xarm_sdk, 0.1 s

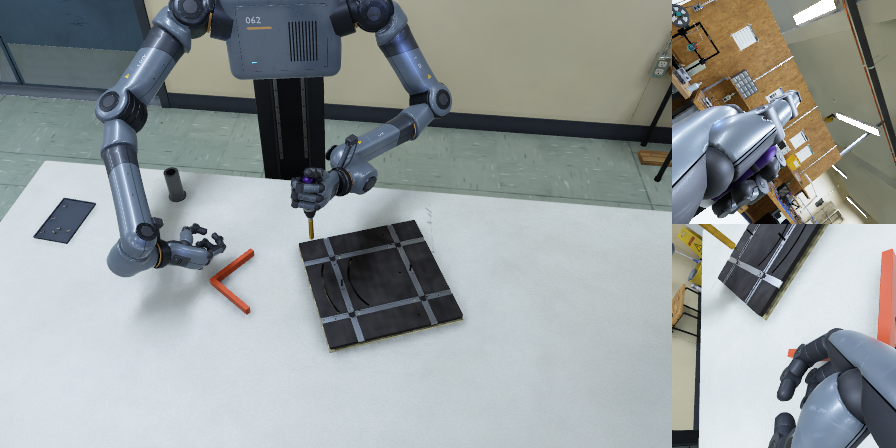R 469 -199 78, -92 30 -24, 39 76 -53, 2, tips 17 33 107, 25 60 109, 6 44 75, -13 40 67. L 529 -10 287, 4 -97 25, -97 -9 -21, 0, tips 69 -94 79, 25 -47 84, 6 -36 73, -13 -37 72. Base. Camera 1411 43 1087, -69 5 -73, 7 100 0
right.set_servo_cartesian([469.1, -199.1, 78.0, -114.2, -54.5, 91.9])
right.set_gripper_position(22)
right.move_thumb(17.0, 32.9, 107.3)
right.move_index(25.1, 59.6, 108.9)
right.move_middle(5.6, 44.1, 74.6)
right.move_ring(-13.1, 40.5, 66.8)
left.set_servo_cartesian([529.0, -10.3, 286.6, -40.2, -70.8, 133.9])
left.set_gripper_position(0)
left.move_thumb(69.4, -93.8, 79.1)
left.move_index(24.6, -47.2, 84.2)
left.move_middle(5.6, -35.8, 72.7)
left.move_ring(-12.7, -36.6, 71.7)
base.move(0.0, 0.0, 0.0)

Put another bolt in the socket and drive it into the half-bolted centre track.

right.set_servo_cartesian([456.0, -241.5, 75.5, -124.5, -52.5, 114.3])
right.set_gripper_position(24)
right.move_thumb(17.1, 33.5, 107.6)
right.move_index(25.1, 58.9, 109.1)
right.move_middle(5.6, 44.2, 74.6)
right.move_ring(-13.3, 40.0, 66.2)
left.set_servo_cartesian([541.5, 17.0, 283.4, -40.4, -70.8, 135.6])
left.move_thumb(67.2, -95.3, 79.3)
left.move_index(24.7, -47.0, 82.0)
left.move_middle(5.6, -37.5, 68.5)
left.move_ring(-12.7, -37.6, 68.9)
base.move(0.0, -0.1, 0.0)
